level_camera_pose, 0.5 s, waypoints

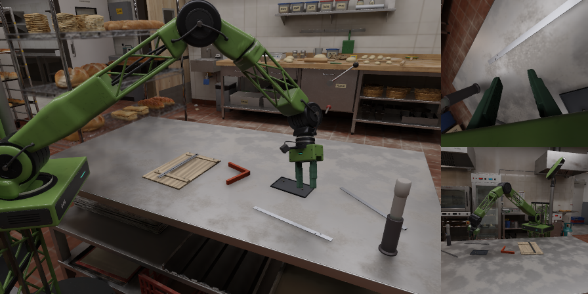R 272 501 852, -4 87 -50, -54 40 74, 46. Base. Camera 601, -1 38 93, 100 3 0
R568625463496587450446540574046 B500500500

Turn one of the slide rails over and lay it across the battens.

R551626466516574434410538521039
